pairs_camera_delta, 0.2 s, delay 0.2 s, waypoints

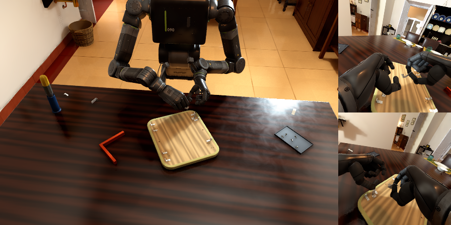R 72 -28 1199, 47 59 66, 66 25 -70, 0, tips 17 39 106, 19 51 108, 7 45 63, -10 43 56, -22 42 51. L 111 -41 1217, -54 83 -11, -67 -34 66, 13, tips 17 -27 106, 18 -67 108, 6 -43 74, -10 -40 66, -22 -39 59. Base. Camera 943, -1 -73 -68

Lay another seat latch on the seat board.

R: position x=-40 y=+18 z=+6 rotation rx=-5.7 ry=-14.1 rz=-6.6 thumb thumb_x=+2 thumb_y=+14 thumb_z=-8 index index_x=+3 index_y=-12 index_z=-8 middle middle_x=-1 middle_y=+0 middle_z=+0 ring ring_x=+0 ring_y=-1 ring_z=+1 little little_x=+0 little_y=+0 little_z=+0 | L: position x=-3 y=+12 z=+2 rotation rx=+2.8 ry=+16.8 rz=-3.1 thumb thumb_x=+0 thumb_y=+1 thumb_z=+1 middle middle_x=+0 middle_y=+0 middle_z=+0 ring ring_x=+0 ring_y=+0 ring_z=+0 little little_x=+1 little_y=-1 little_z=+1 | base forward=+0 left=+0 turn_left=+0.0
